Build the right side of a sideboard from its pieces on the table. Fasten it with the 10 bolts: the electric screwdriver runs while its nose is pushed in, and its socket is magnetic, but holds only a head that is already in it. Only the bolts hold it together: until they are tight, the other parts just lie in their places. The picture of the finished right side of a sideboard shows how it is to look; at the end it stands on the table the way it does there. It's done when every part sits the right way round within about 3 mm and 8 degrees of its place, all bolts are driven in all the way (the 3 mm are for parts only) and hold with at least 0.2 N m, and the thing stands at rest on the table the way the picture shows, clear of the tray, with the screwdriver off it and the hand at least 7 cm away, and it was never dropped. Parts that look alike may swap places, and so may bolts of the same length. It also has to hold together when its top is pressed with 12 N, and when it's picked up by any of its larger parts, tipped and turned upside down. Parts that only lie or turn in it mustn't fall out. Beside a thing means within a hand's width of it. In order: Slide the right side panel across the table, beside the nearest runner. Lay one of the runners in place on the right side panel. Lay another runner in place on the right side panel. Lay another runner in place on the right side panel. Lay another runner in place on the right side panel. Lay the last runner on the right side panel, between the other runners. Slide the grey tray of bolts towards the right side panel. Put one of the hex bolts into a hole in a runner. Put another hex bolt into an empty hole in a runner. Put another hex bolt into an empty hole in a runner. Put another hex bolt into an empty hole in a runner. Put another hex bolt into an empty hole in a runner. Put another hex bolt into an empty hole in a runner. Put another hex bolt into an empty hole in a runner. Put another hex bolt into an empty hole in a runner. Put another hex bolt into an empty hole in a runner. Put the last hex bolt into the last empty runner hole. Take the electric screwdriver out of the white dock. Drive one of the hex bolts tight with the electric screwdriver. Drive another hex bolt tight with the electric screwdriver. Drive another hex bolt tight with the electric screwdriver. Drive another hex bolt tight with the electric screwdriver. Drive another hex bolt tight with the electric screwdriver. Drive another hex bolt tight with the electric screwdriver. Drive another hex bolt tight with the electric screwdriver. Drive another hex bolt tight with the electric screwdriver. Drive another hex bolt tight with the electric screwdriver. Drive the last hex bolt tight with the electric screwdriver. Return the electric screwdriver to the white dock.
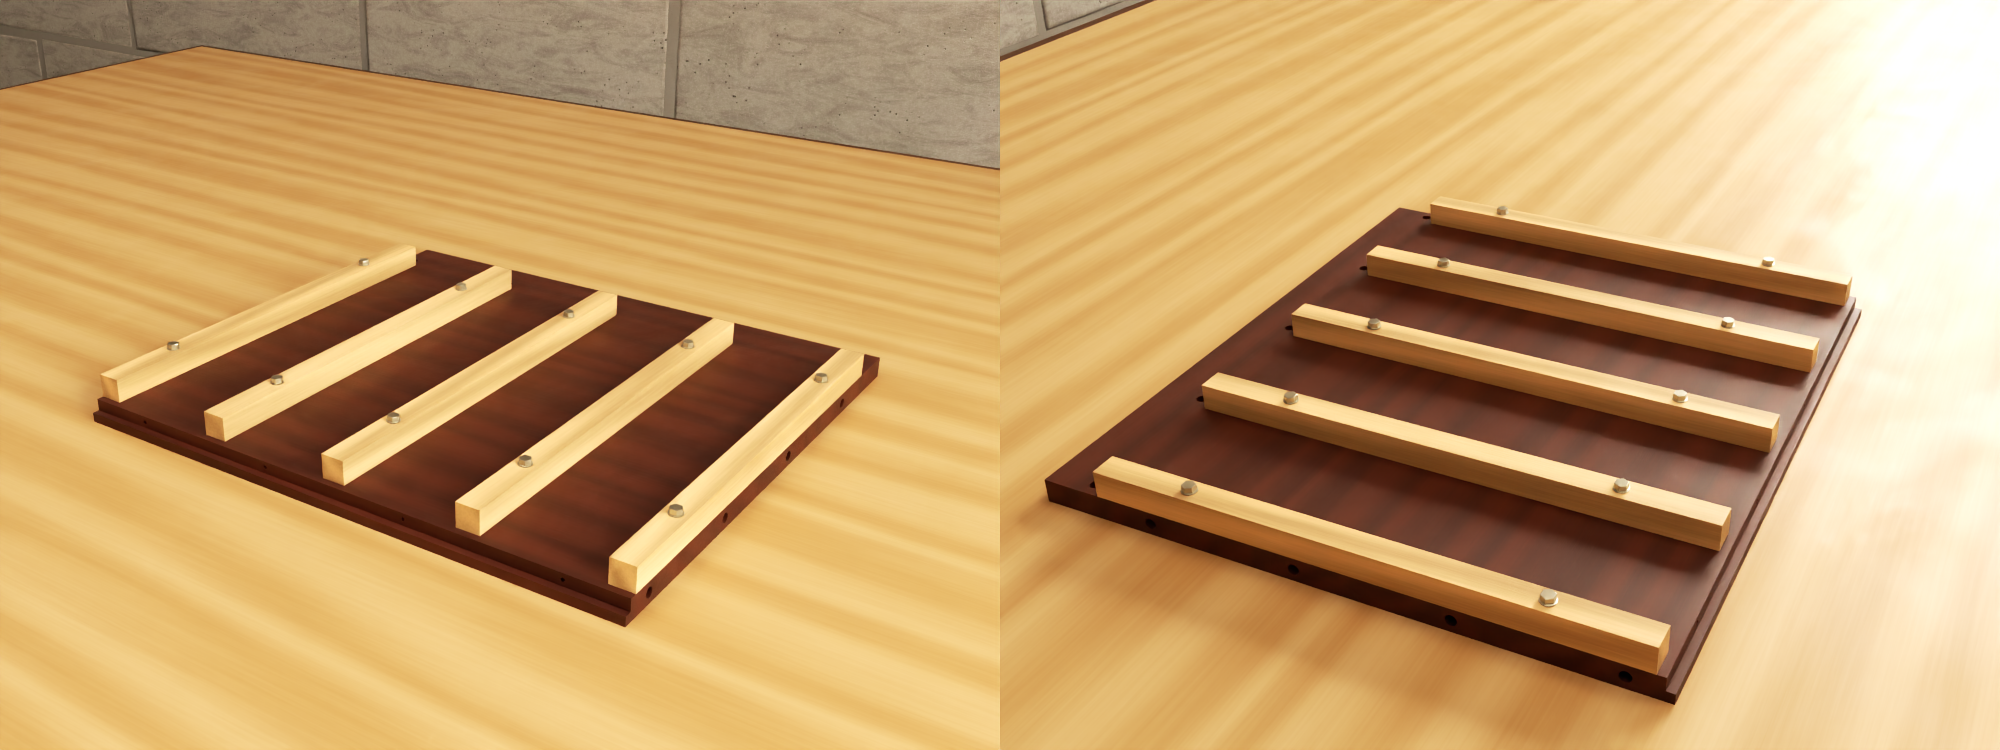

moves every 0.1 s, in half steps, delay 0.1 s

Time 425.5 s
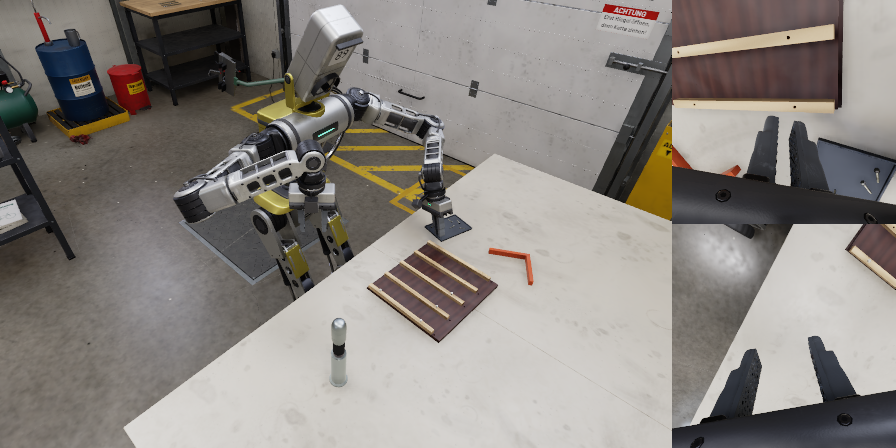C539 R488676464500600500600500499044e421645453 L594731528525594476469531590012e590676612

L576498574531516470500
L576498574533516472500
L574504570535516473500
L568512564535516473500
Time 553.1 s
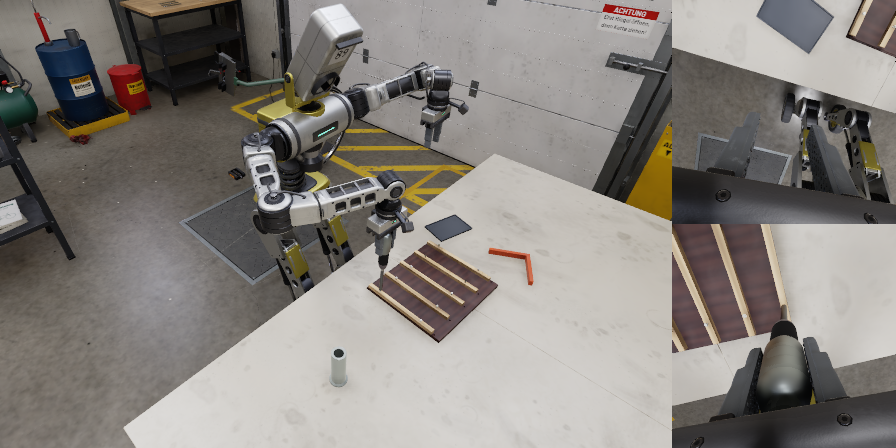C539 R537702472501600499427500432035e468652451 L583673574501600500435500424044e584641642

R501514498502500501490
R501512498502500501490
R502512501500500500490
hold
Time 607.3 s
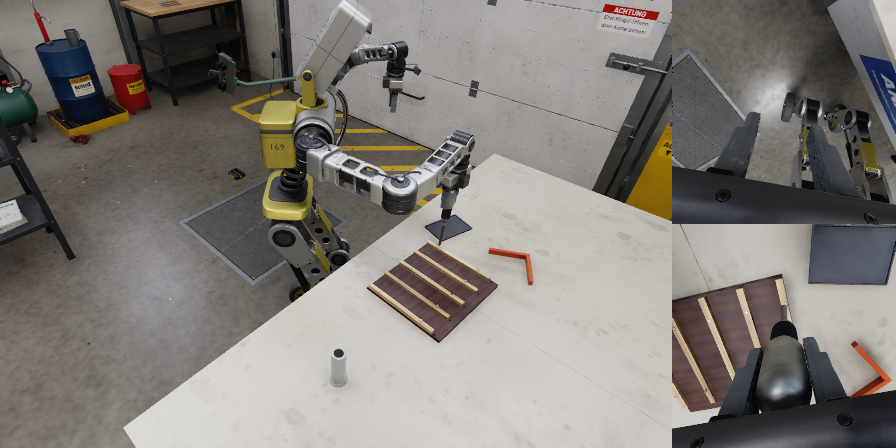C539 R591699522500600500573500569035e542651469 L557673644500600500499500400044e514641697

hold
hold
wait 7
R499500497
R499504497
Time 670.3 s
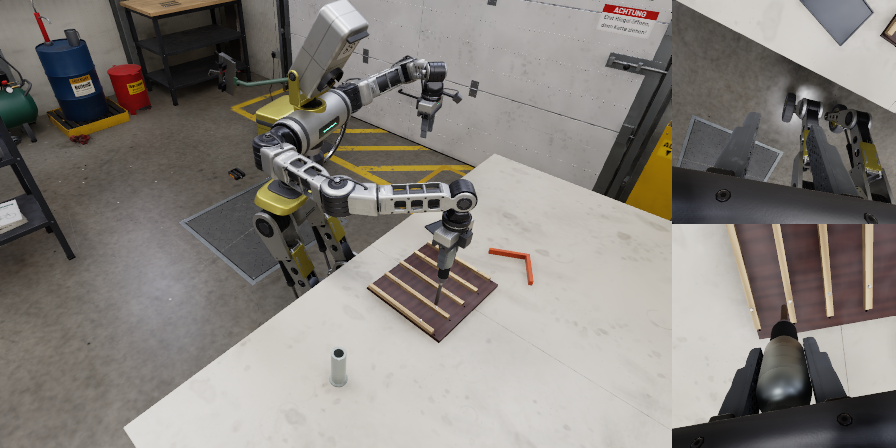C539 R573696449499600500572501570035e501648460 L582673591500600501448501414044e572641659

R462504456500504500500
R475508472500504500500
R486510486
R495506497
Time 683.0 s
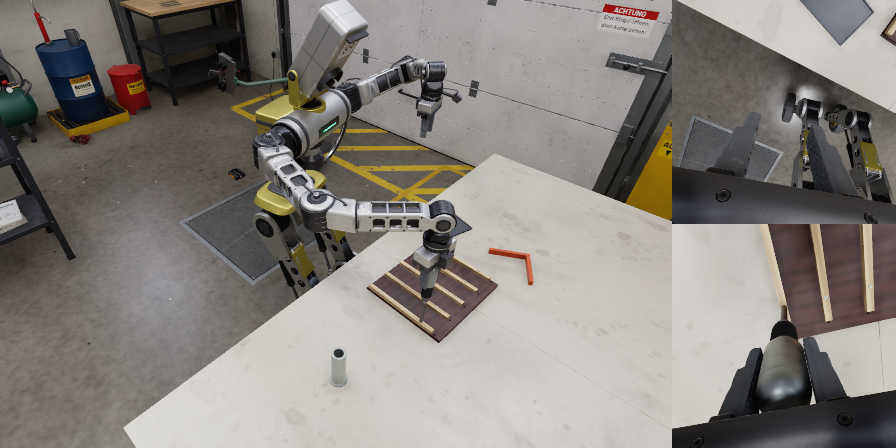C539 R563703443500600500574500567035e492653454 L582673592501600501448501414044e572641659

R503496499501492503500
R500494500500490500500
R499488502500494500500
R498476499
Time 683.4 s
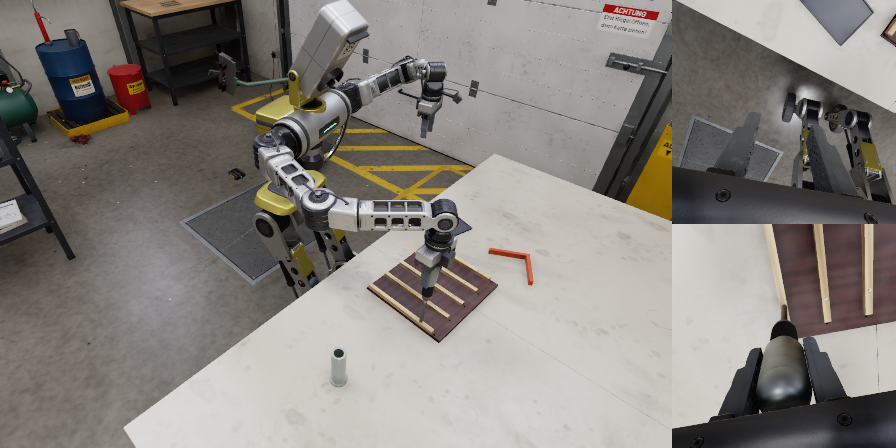C539 R564702443499600500570500571035e493652454 L582673591500600501448501414044e572641659

R495460497500502500500
R485454490500508500500
R461454472500520500500
R439454458500530500500
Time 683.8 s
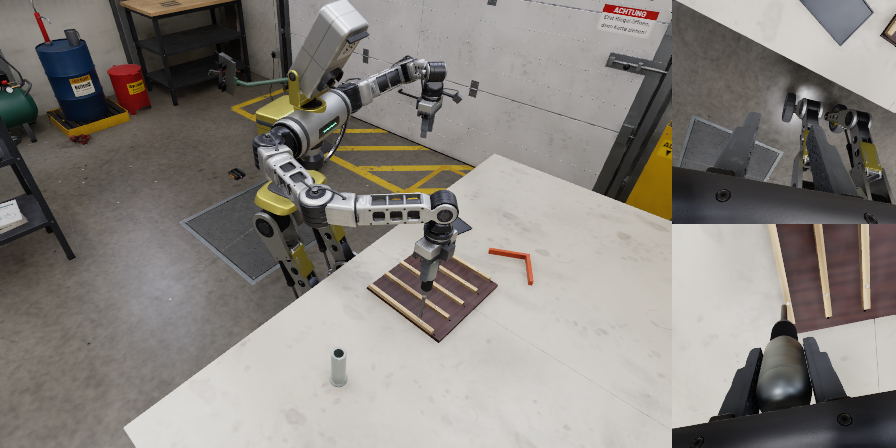C539 R561694441499600500573501568035e492649454 L582673591500600501448501414044e572641659

R428454453500534500500
R427454451500536500500
R426454449500536500500
R425454446500536500500
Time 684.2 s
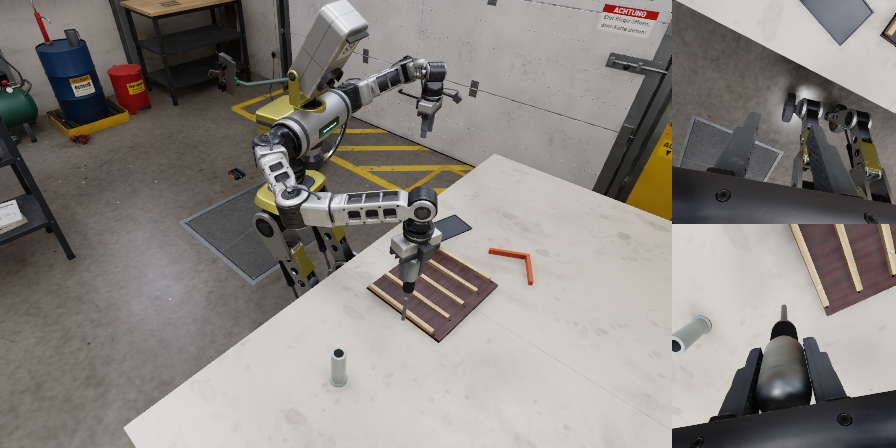C539 R546684430499600500589500546035e480645448 L582673591500600501448501414044e572641659

R425456446500536500500
R425458446500536500500
R426466449500532500500
R427474451500524500500
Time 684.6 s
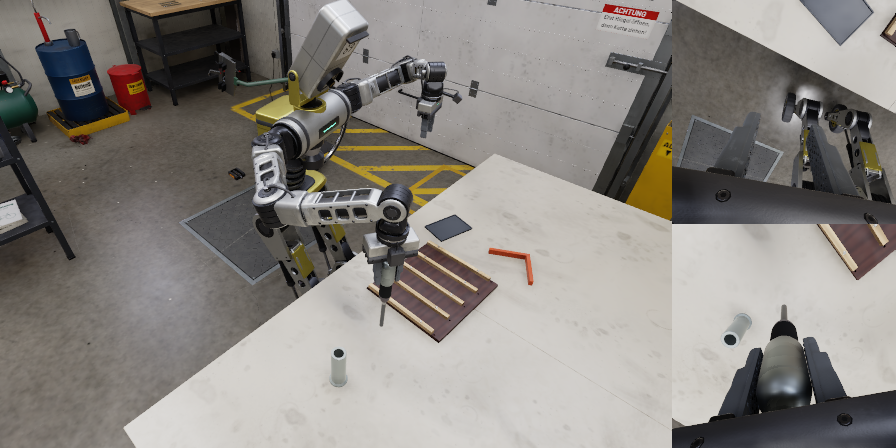C539 R529675418500600501598500521035e468642445 L582673591500600501448501414044e572641659

R428482453500512500500
R432486455
R435492457
R440496460
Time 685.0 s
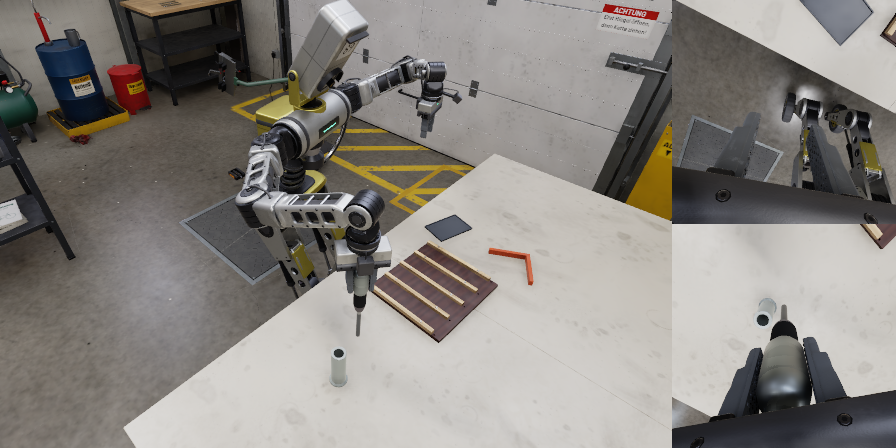C539 R514672407500600501599500513035e459642445 L582673591500600501448501414044e572641659

R451498470
R467498481
R485498490
R497498498
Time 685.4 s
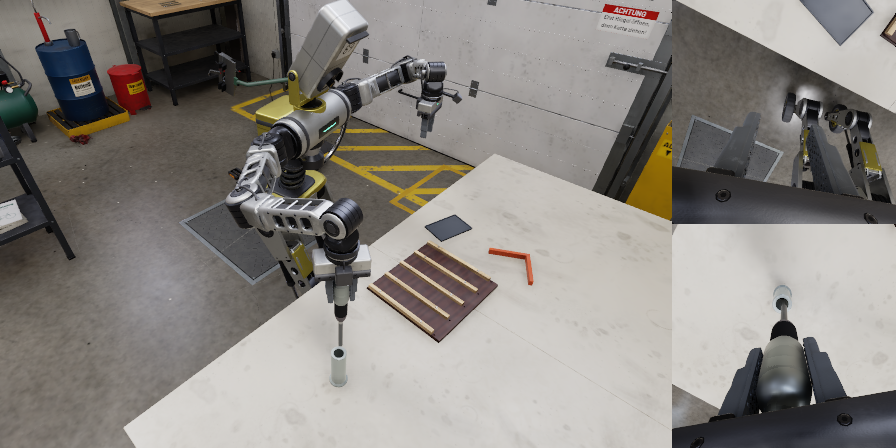C539 R505672401500600501599500513035e453642444 L582673591500600501448501414044e572641659

hold
hold
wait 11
R499508502
R499524502
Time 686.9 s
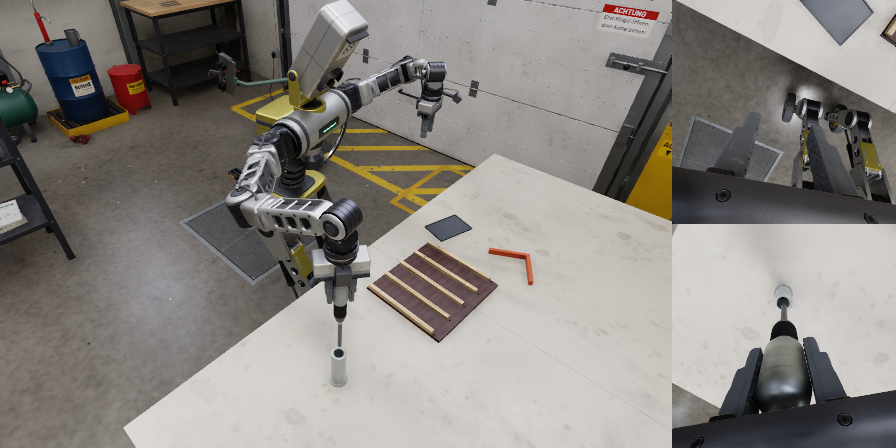C539 R505672401500600501599500513035e453642445 L582673591500600501448501414044e572641659

R497546501
R497566501
R497578501
R499582502
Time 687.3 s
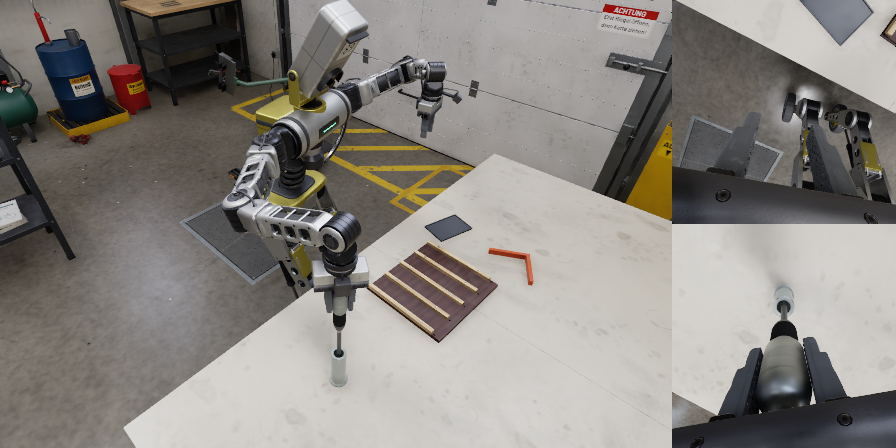C539 R504682401500600501599500513035e450646444 L582673591500600501448501414044e572641659

R499574502
R499558502
R502542501
R502528501
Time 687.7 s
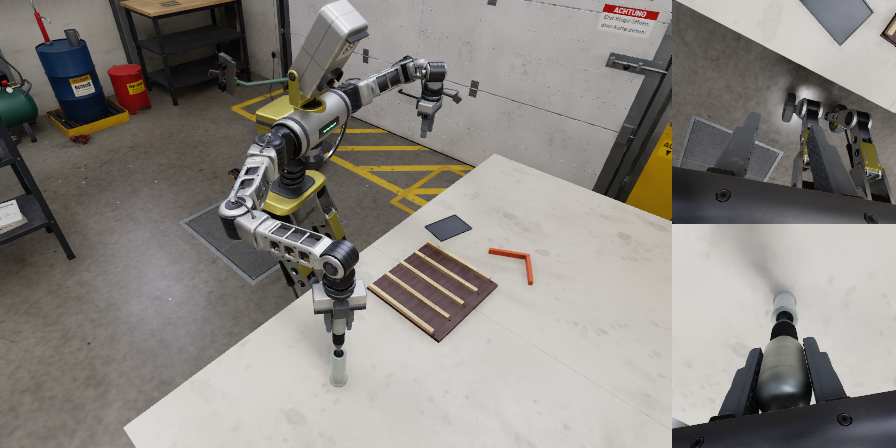C539 R504698402500600501599500513035e447651445 L582673591500600501448501414044e572641659

R500520500
R500518500
R500518500
R500518500
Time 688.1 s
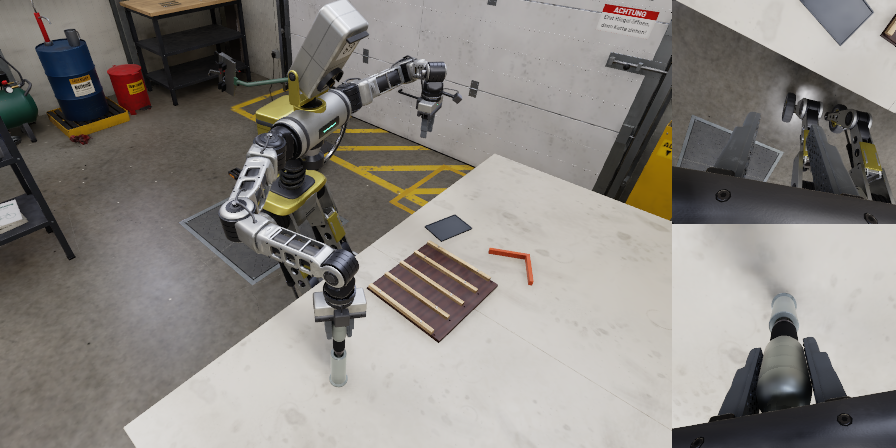C539 R504704402500600501599500513035e447652445 L582673591500600501448501414044e572641659

R499512502
R499504502
hold
hold
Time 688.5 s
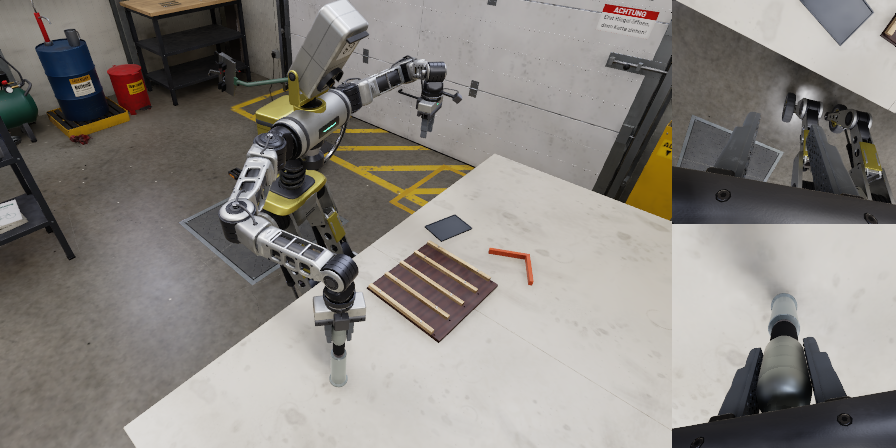C539 R504707402500600500599500513035e446653445 L582673591500600501448501414044e572641659

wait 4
R501502503502500501527
hold
hold
hold
R500496500
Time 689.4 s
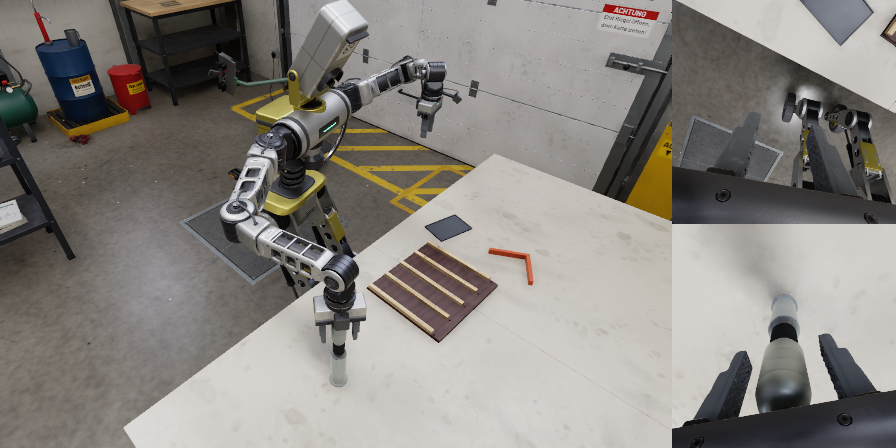C539 R504707402499600501599500513062e447653445 L582673591500600501448501414044e572641659

R501480498
R501460498
R501436498
R501418498
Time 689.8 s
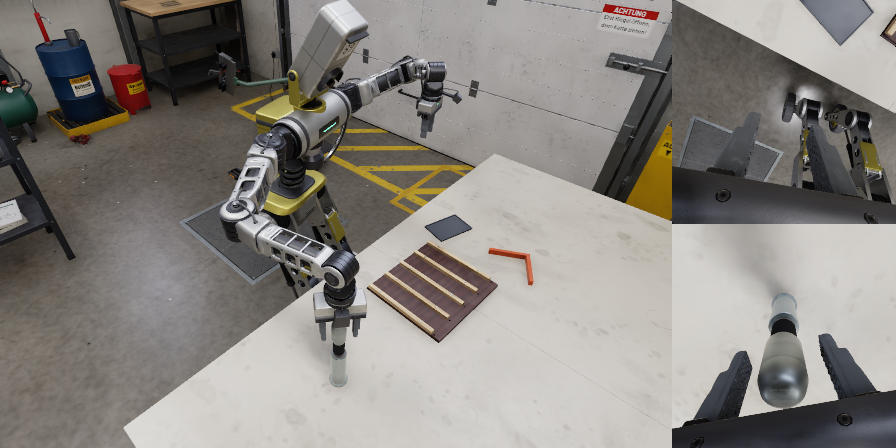C539 R504701402499600501599500513062e447651444 L582673591500600501448501414044e572641659

R500412500
R499420502e510470499
R500440500 Le500500500
R500462500e509484501
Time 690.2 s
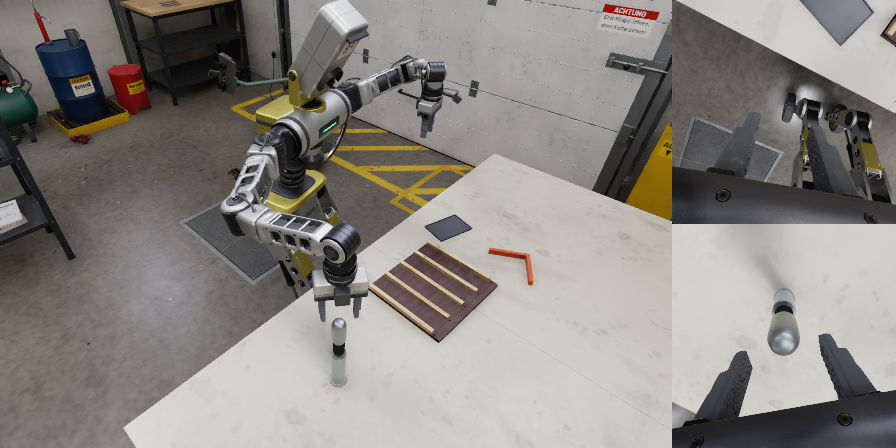C539 R504685402500600501599500513062e449647444 L582673591500600501448501414044e572640659

R500482500
hold
hold
hold
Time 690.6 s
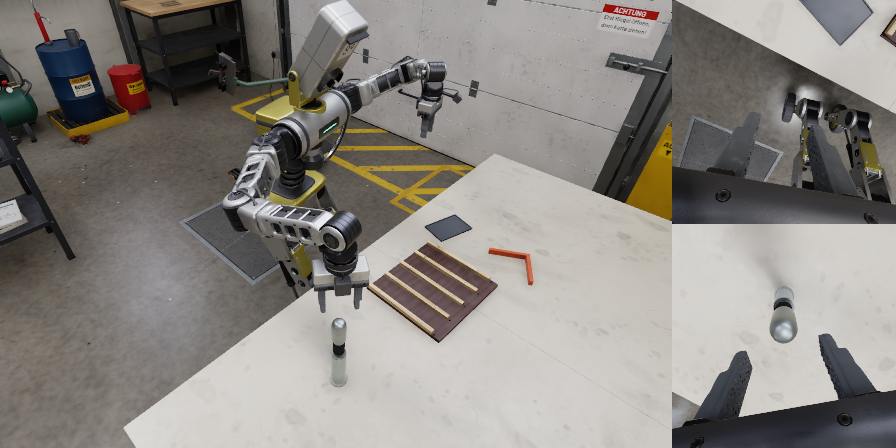C539 R505679402500600501599500513062e451644444 L582673591500600501448501414044e572641659

hold
hold
hold
hold
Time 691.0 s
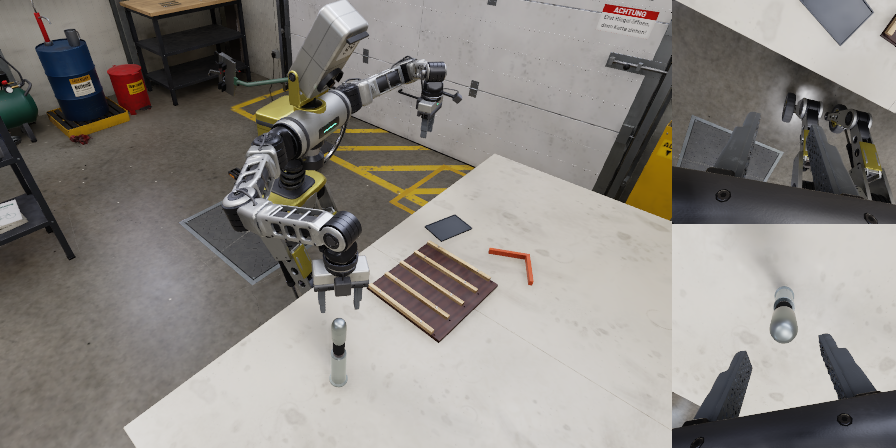C539 R505679402499600501599500513062e451644444 L582673591500600501448501414044e572641659

hold
hold
hold
hold
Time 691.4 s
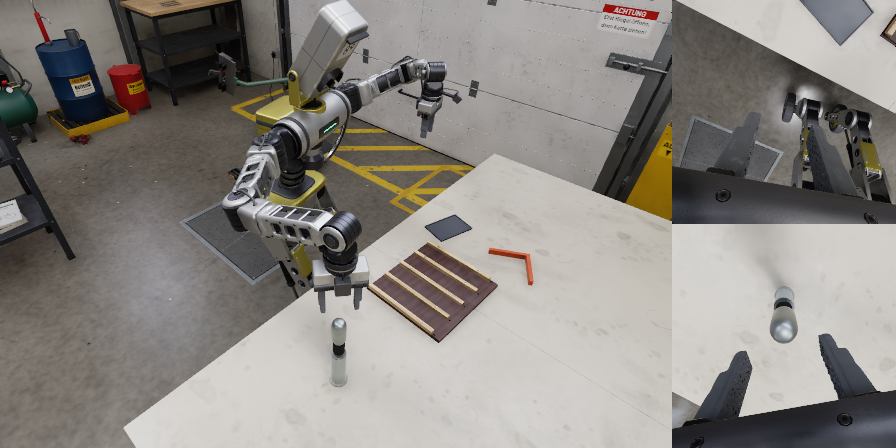C539 R505679402499600501599500513062e451644444 L582673591500600501448501414044e572641659

done
